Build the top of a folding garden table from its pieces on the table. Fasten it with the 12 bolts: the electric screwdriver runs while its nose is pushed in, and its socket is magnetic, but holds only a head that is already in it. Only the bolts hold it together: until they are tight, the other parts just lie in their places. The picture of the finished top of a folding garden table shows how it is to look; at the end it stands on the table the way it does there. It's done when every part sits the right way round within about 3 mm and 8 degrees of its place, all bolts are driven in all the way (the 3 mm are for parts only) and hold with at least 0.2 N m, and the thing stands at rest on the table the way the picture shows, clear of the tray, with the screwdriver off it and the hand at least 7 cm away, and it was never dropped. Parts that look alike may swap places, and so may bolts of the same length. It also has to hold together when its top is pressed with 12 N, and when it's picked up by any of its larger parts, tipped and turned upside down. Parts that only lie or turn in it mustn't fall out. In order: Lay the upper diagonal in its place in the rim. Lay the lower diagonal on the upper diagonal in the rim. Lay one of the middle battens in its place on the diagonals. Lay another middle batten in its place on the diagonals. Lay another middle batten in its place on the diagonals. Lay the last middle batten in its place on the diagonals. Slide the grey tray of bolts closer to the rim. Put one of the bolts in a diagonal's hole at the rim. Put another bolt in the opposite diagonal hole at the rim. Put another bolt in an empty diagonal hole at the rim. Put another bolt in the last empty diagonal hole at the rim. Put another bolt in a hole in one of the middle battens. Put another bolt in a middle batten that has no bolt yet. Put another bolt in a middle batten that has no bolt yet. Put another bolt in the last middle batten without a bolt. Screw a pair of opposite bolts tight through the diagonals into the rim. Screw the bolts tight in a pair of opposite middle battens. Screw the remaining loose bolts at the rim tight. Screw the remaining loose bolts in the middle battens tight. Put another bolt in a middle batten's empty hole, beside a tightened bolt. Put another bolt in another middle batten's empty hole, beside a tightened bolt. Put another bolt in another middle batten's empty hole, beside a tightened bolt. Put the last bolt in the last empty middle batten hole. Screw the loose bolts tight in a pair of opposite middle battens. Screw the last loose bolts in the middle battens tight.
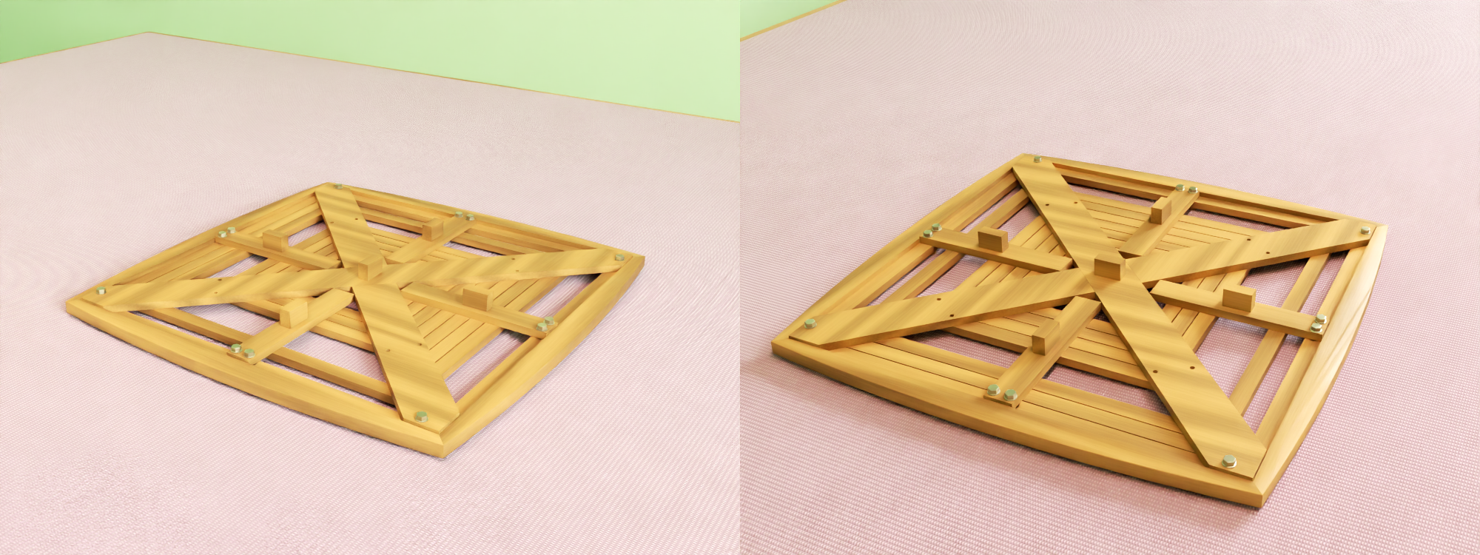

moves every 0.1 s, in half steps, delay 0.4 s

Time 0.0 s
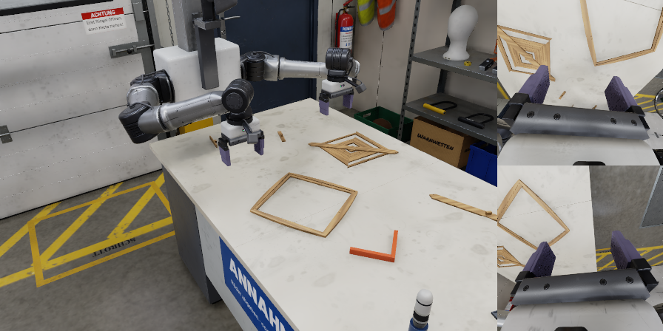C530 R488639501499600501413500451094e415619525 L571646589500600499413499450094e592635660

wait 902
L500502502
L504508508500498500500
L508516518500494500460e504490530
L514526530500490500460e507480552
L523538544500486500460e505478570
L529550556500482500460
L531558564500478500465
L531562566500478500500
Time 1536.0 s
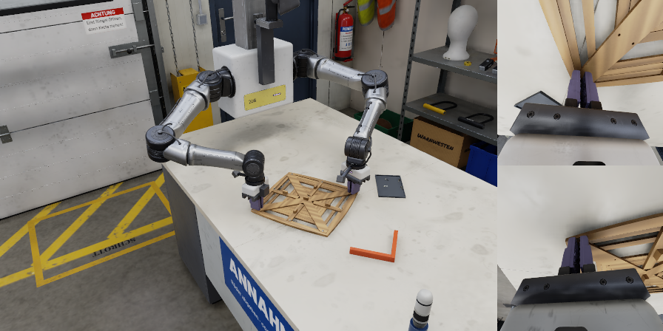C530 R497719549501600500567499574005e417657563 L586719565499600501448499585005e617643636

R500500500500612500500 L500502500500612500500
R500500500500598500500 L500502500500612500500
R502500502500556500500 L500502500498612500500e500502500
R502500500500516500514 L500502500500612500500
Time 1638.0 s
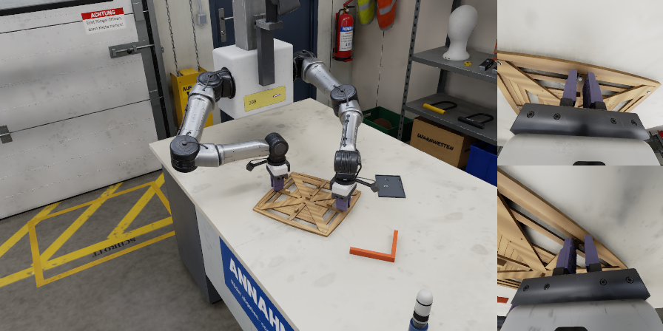C530 R516717579500600501452500588017e437664559 L572717540500600499446499416014e584650618

R500498500500388500500
R502498500500388500500
R500500500500388500500
R500500500500386500500
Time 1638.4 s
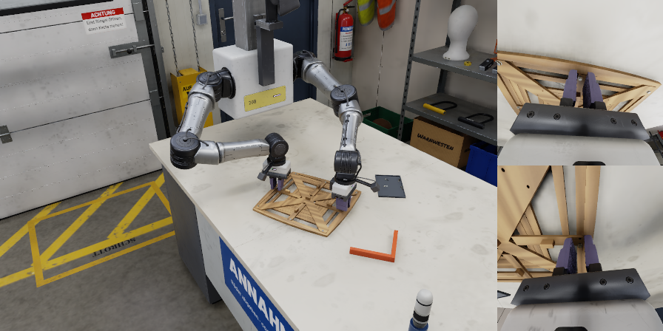C530 R516718579500600502405500530017e437661558 L572717540500600499446499416014e584650618

R500500500500386500500e506478496
R500500500500388500500
R500500500500388500500
R500502500500412500500
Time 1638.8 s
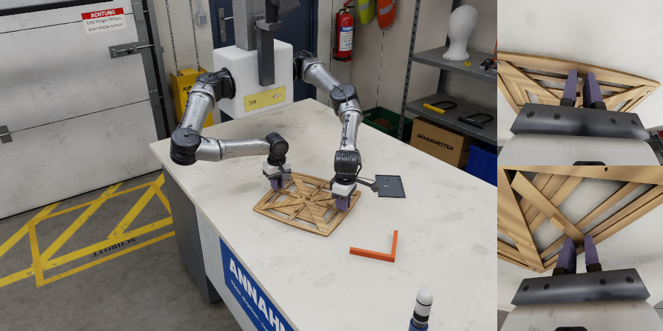C530 R515717579499600501414500448017e438657557 L572717540500600499446499416014e584649617

R500500500500458500500
hold
hold
hold
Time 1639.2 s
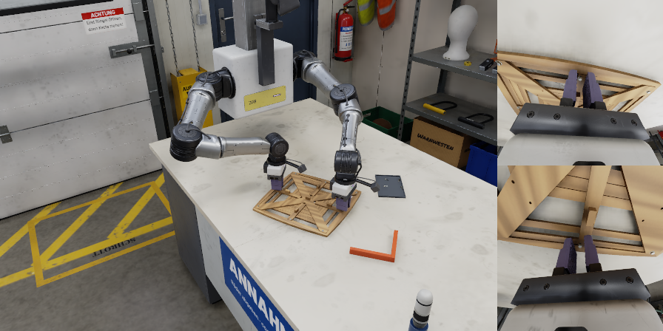C530 R515717578499600500483500401017e439653556 L572717540500600499446499416014e584649617

hold
hold
hold
hold
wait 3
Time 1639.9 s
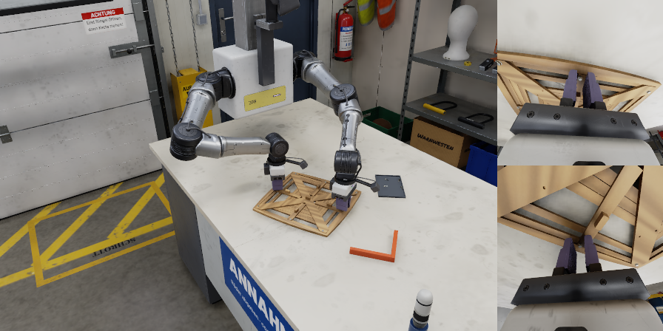C530 R515717578499600500502500400017e440652556 L572717540500600499446499416014e584649617

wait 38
L500500500500490500500
R500504500 L500502500500464500500
R500506500500500500489 L500502500500440500500
L500502500500424500500
L500502500500414500500
L500502500500410498500e498494498
R500500500500514500500e500498500 L500502500500410498500
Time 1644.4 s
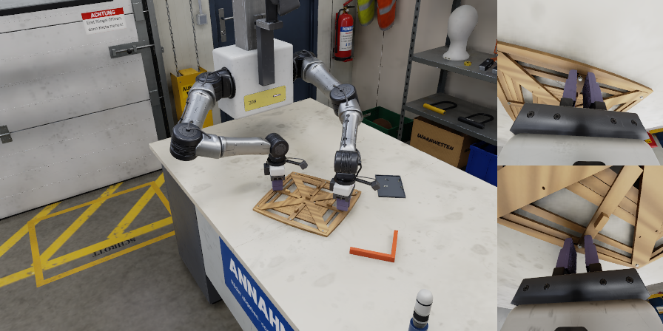C530 R515718578499600500502500400017e440652556 L572717540500600499468499405014e584649617

R500500500500556500500 L500500498500412500500
R500502500500594500500 L500500498498414500503
R500502500500610500500 L498502500500422500500
R500502500500614500500 L500500500500438500492
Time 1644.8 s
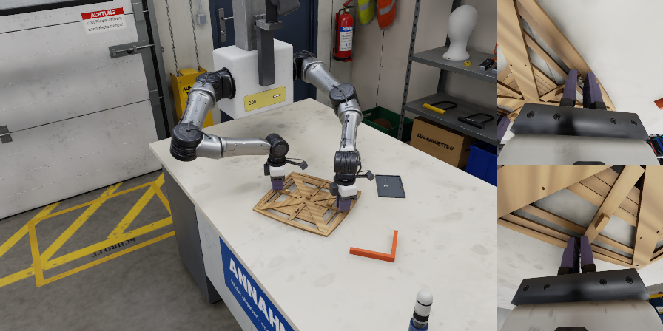C530 R515718578499600500500500400006e440653556 L571718541502600500526499403014e584649617

R500502500500614500500e494516504 L500500500500466500500
R500502500500614500500
R500502500500612500500
R500502500500612500500 L500502500
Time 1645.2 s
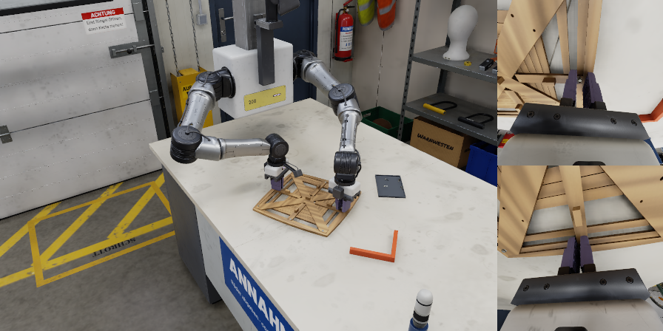C530 R515718578499600501436500423006e439655557 L571718541502600501577499436014e583648617

R500502500500612498500 L500504500
R500502500500612498500e494516504 L500506500500514500500
R500502500500614500500 L500506500500558500500
R500502500500614500500 L500504500500596500500e504502502
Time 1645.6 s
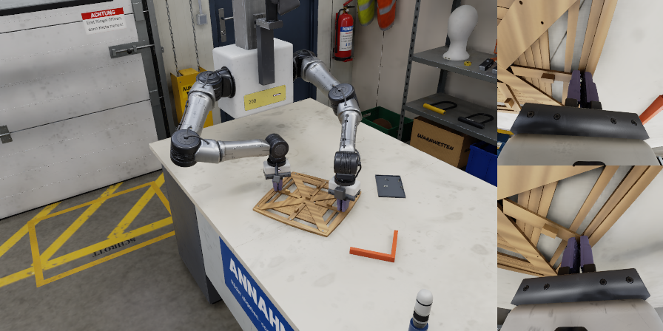C530 R515718579499600501400499499006e438659558 L571718541502600501582499443005e583648617

R500502500500612500500 L500504500500610500500
R500502500500612500500 L500504500500614500500
R502502500500612500500e500516508 L500504500500616500500e500504502
R502500500500612500500 L500504500500614500500
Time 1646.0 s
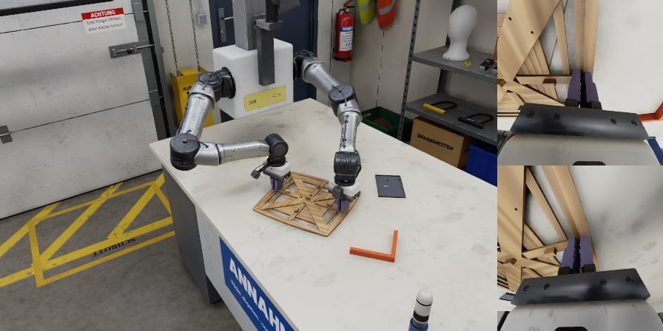C530 R516718579501600501434499575006e437663559 L571718541502600500563499422005e583649617

R500500500500612500500 L500504500500614500500
R500500500500612500500 L500504500500614500500e500504502
R500500500500612500500 L500504500500614500500
R500500500500612500500 L500504500500614500500
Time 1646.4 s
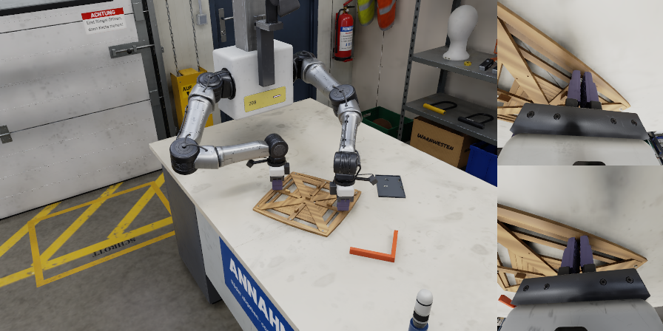C530 R517718578501600501513499599006e436668560 L572718540501600499483499402005e584649617

R500500500500614500500 L500504500500614500500e498504500
R500500500500614502500 L500504500500614500500
R500500500500612502500 L500504498500614500500
R500500500500612500500 L500504498500614500500
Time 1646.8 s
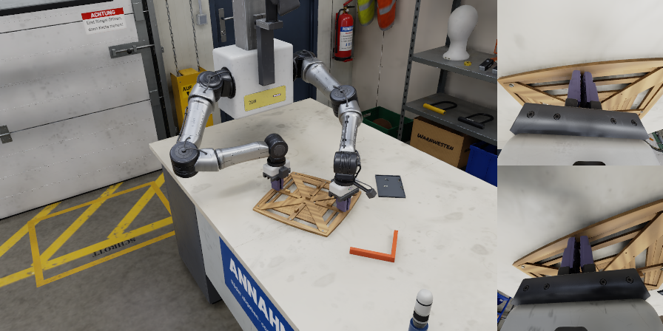C530 R517718578501600500584499555006e435673562 L572718540500600499414499449005e584650618

R500500500500612500500 L500504500500614500500e500502500
R500500500500598500500 L500504500500612500500
R500500500500556500500 L498504500500612500500
R500500500500516500511 L498504500500612500500
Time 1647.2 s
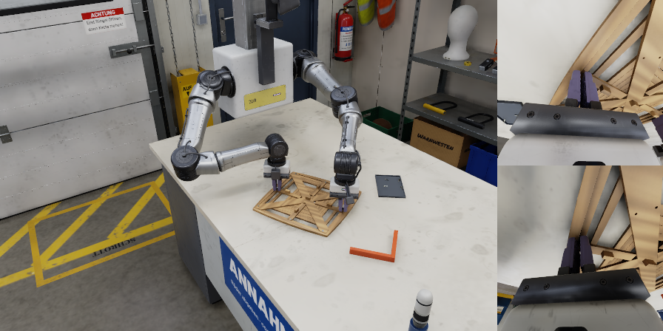C530 R516718577500600500592500462006e435680566 L571718539499600500409499542005e584651618

L498504500500614500500e500500500
R500498500e502494492 L498504500500614500500
L498504500500614500500
R498498498500486500500 L498504500500614500500
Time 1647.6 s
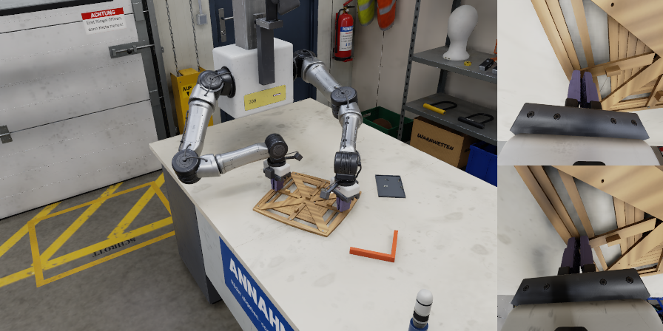C530 R515718577499600500566500425006e435684568 L571718539499600501462499592005e584652618

R498500500500442500500 L498504502500614502500e500500500
R500502500500404500500 L500504502500612502500
R500500500500390500500 L500504500500612500500
R500500502500388500500 L500504502500600500500
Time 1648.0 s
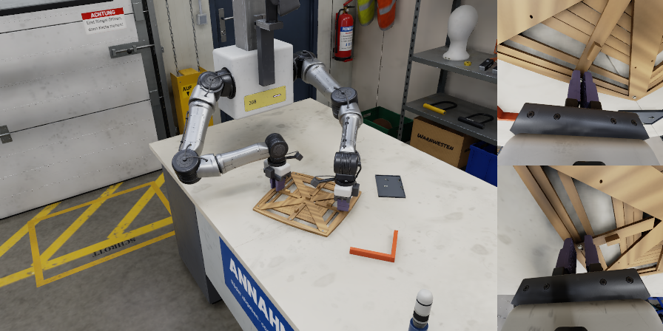C530 R516718577499600500567500426017e436683567 L570718539500600502546499589005e584652618

R498500502500388500500 L500504502500556500500
R500500500500386500500 L500502502500518500512
R500500500500386500500
R500500500500388500500 L500500502
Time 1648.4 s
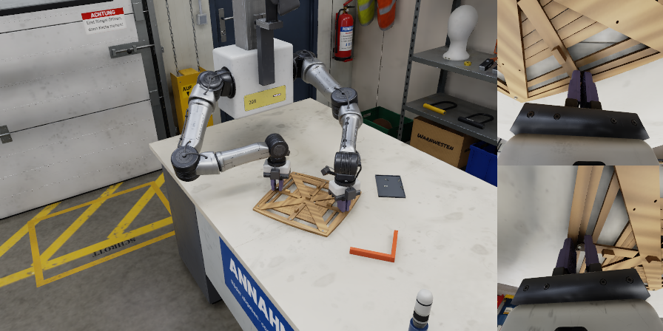C530 R516718577500600500599500487017e435679565 L570718540501600501597499525005e584652618

R498500502500388500500 L500498502
R498500502502388500500e500472488 L500498500500484500500
R500500500500388500500 L500498498500442500500e498492498
R500498498500388500500 L500498498500404500500
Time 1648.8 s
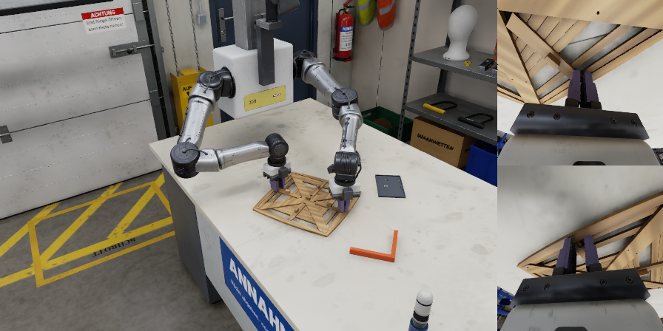C530 R517718577500600499575500567017e436674563 L570718540501600501600499509006e585653618

R500498500500388500500 L500498500500390500500
R500500500502388500500 L500502502500388500500
R500502500500388500500 L500500502500388500500e498496498
R500502500500388500500 L500500500500388500500
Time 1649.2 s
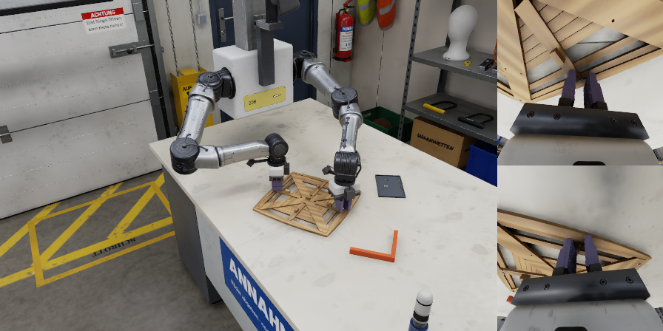C530 R517718578501600500498500600017e436668560 L570718540501600501593499538017e585652618

R502500500500388500500 L500500498500388500500
R502500500500388500500 L500502500500388500500e500496498
R500498502500386500500 L500498502500386500500
R500498500500388500500 L500498500500388500500
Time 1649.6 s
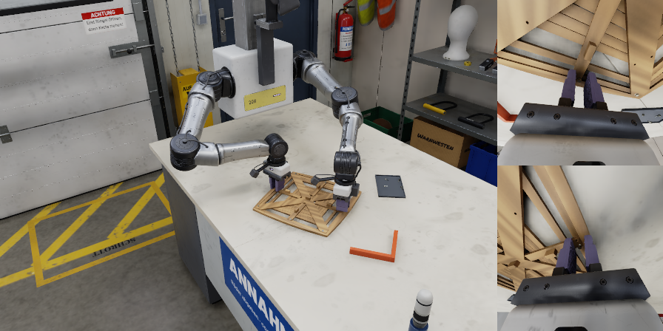C530 R516718579500600501423500564017e437664559 L570718539499600501532499595017e585652618

R500500498500388500500e506476494 L502500500500388500500
R500502500500388502500 L500502500500388500500e498496498
R500500500500388500500 L500500500500388502500
R500498500500388500500 L500498500500386502500
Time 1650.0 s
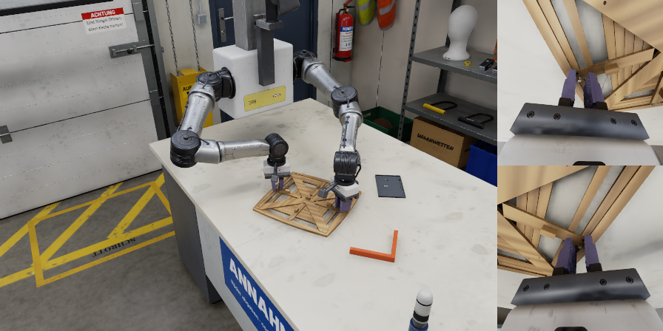C530 R515718579500600501401500484017e438660558 L571718539499600500449499586017e585651618

R500500500500388500500 L500500500500388500500e498494498
R500500500500402500500 L500500500500388500500
R500500500500444500500 L500498500500388500500
L500500500500388500500
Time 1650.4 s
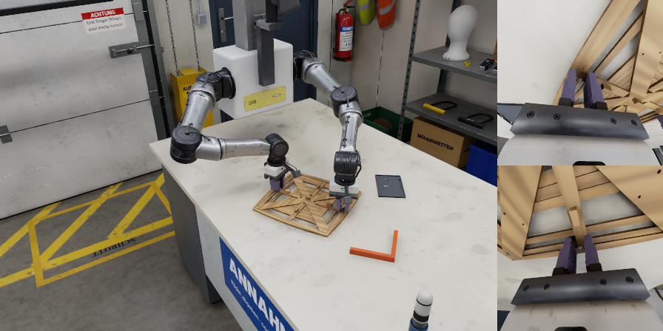C530 R515718578499600501448500415017e439655557 L572718539498600499402499518017e585651618

R500500500 L500502500500388500500e496494498
L500500500500388500500
L500498500500388500500
L498500500500388500500
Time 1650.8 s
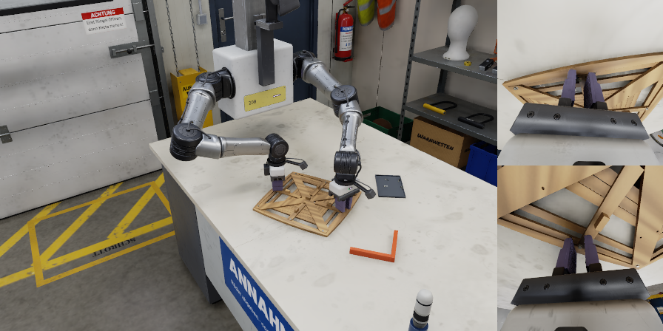C530 R515718578499600500502500400017e440652556 L572718540500600499422499437017e585650618

L500502500500388500500e496494498
L500500500500388500500
L500498500500386500500
L500498500500402500500
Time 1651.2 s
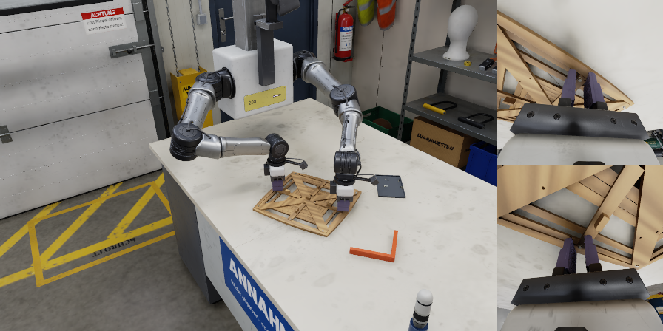C530 R515718578499600500502500400017e440652556 L572718540501600499497499400017e584649617

L500500500500444500500
hold
hold
hold
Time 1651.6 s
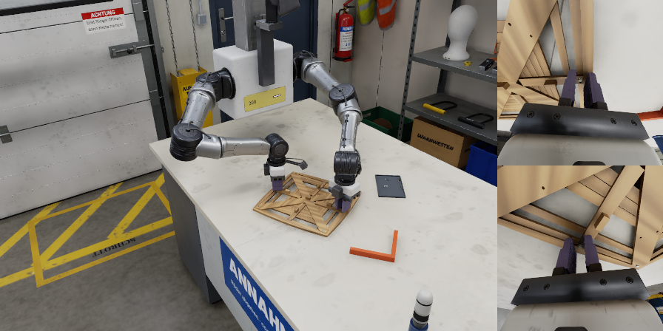C530 R515718578499600500502500400017e439653556 L571718541502600501573499431017e584649617

hold
hold
hold
hold
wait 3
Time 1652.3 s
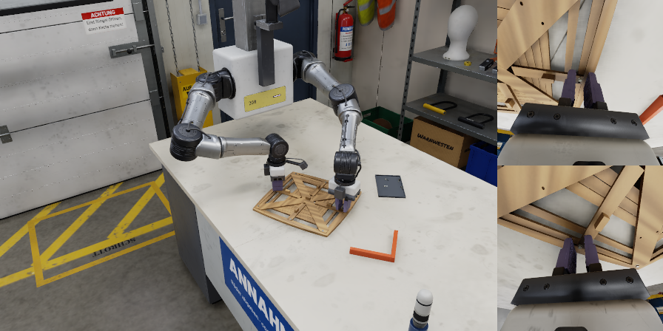C530 R515718578499600500502500400017e439653556 L571718541502600501582499443017e583649617

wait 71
L500502500
L500504500
R500500500500498502489 L500506500498500500489
hold
L502502500500500500500
Le494494498
hold
hold
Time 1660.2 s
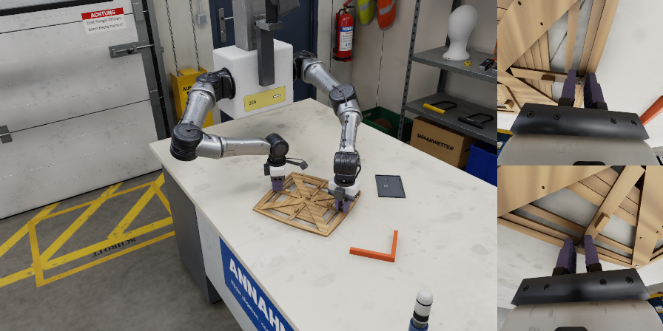C530 R515718578498600500503500400017e440653556 L571719541502600500582499443017e584649617

L500500500
hold
R500500500500512500500 L500500500500512500500
R500502500500552500500 L500500500500552500500
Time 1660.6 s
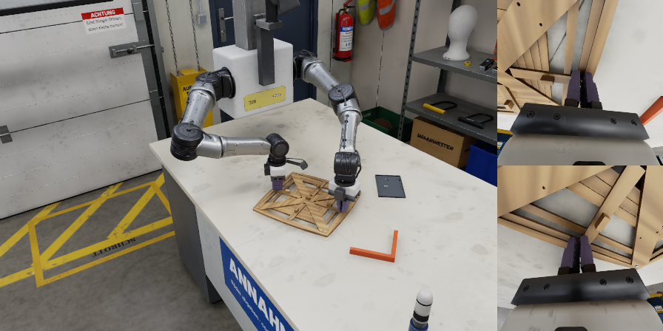C530 R515718578498600500503500400006e440652556 L571719541502600500582499443006e583648617

R500502500500592498500 L500502500500592500500
R500504500500610498500 L500502500500610500500
R500504500500614500500e496516504 L500502500500614500500e498502500
R500504500500614500500 L500502500500614500500
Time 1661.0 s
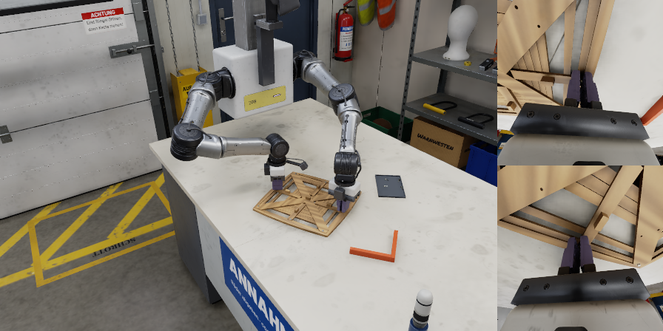C530 R515718578498600500494500400006e440652556 L571719541502600500577499436006e583648617

R500502500500614500500 L500502500500612500500
R500502500500614500500 L500502500500612500500
R500502500500612500500 L500502500500612500500e500502500
R500502500500612500500e496518504 L500502500500612500500
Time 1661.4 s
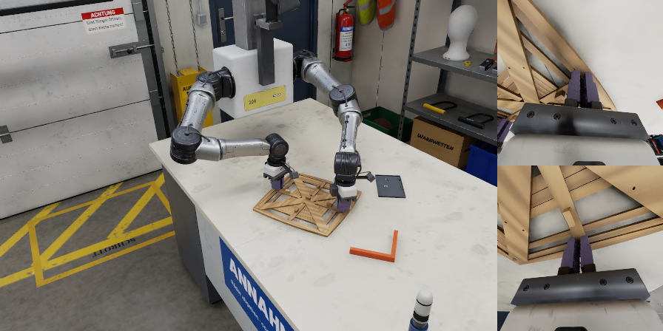C530 R515718578499600501423500437006e439656557 L572719540501600499505499400006e584649617

R500502500500614500500 L500502502500612500500
R500502500500614500500 L500502502500614500500
R500502500498614500500 L500502502500614500500e496502498
R500502500498614500500 L500502500500612500500
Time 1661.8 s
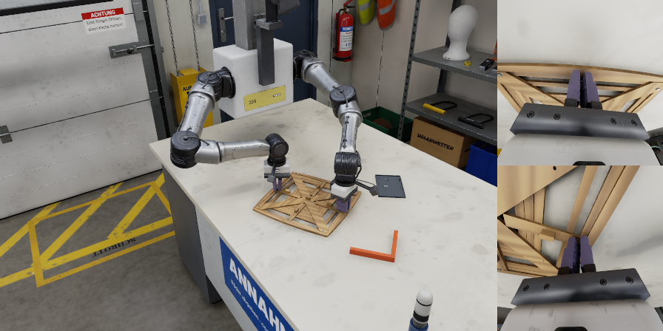C530 R516718579500600502401499517006e437661558 L572719540500600498428499431006e584650618

R500504500500612500500 L500502500500612498500
R500502500500612498500 L500502500500612498500
R500502500500612500500 L500502500500614500500e500500498
R500502500500614500500e500520504 L500502500500614500500
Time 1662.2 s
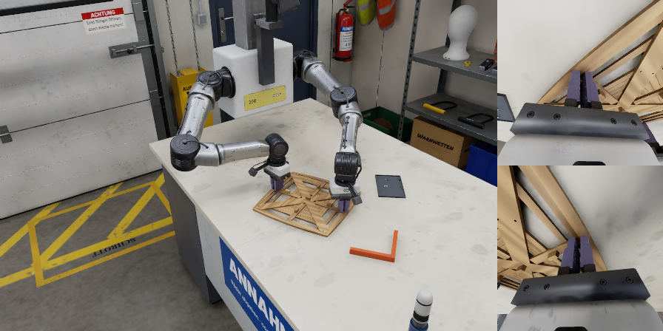C530 R516718579500600501449499586006e437664559 L572719539498600499400498510006e584651618

R500502500500612500500 L500502500500612500500
R500502500500612500500 L500500500500612500500
R500502500500612500500 L502500500500612500500
R500502500498612500500 L502500500500612500500e500498500
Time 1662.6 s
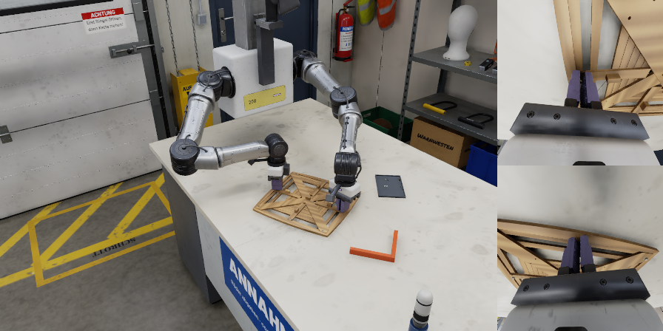C530 R517718578501600500532499595006e436670561 L571719539498600501443499582006e584651618

R500502500500612500500 L500500500498612500500
R500502500500614500500 L500500500498614500500
R500502500500612502500e502522512 L500500500500612500500
R500502500500612500500 L500500500500612498500
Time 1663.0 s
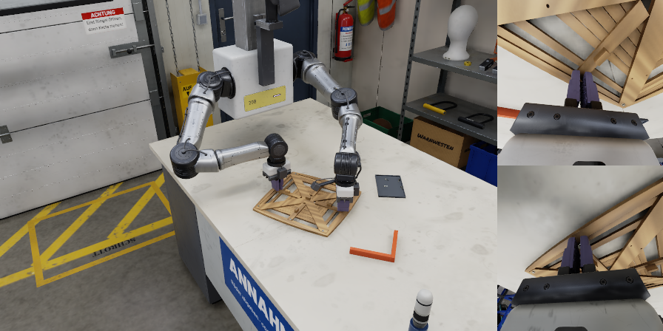C530 R516718577501600500592499538006e435674563 L570719539499600502524498597006e584653618

R500502500500602500500 L500500500500602500500
R500502500500560500500 L500500500500560500500
R500502500500520500511 L500500500500520500511
hold
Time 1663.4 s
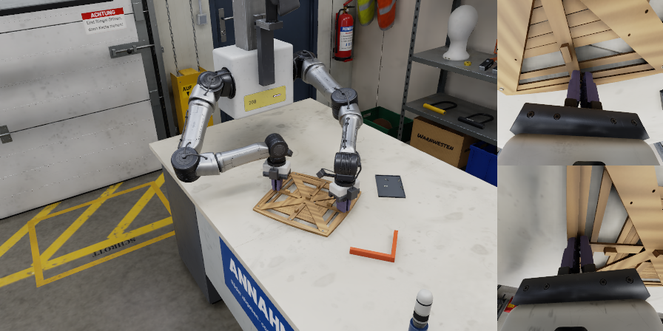C530 R516718577500600499584500446006e435681566 L570719540501600501594499535006e584653618

R500500500 L500498498
hold
R500500500500486500500 L500500500500488500500e502492498
R502500500500446500500e502484490 L500500502500446500500
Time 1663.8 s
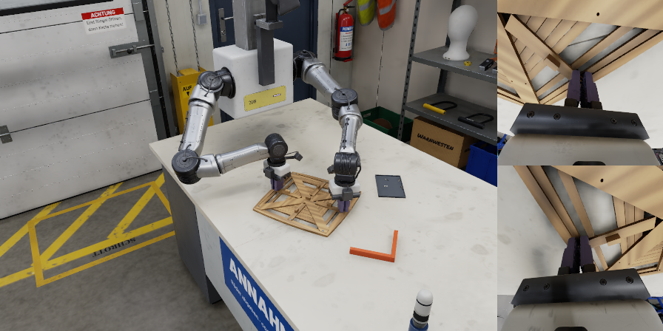C530 R515718577499600500566500424006e435684567 L570719541501600501600499508007e584653618

R502498500500406500500 L502498500500406500500
R500498498500390500500 L502500498500390500500
R498502500500388500500 L498504500500388500500
R500500502500388500500 L498500502500388500500
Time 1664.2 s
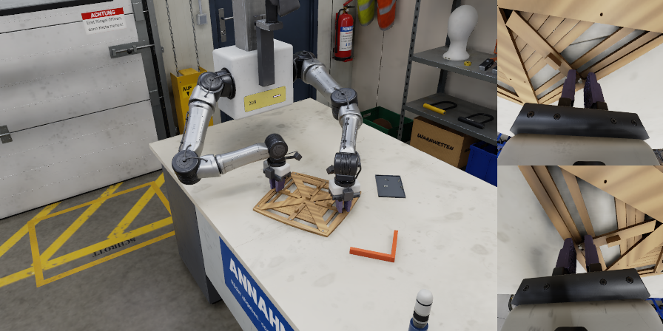C530 R515719577499600500573500431017e436684567 L570719540501600501598499518017e584653618

R500500502500388500500 L500500502500388500500e500494500
R500500498500388500500 L502500500500388500500
R500500498500388500500 L500498498500388500500
R500500500500388500500 L498500500500388500500
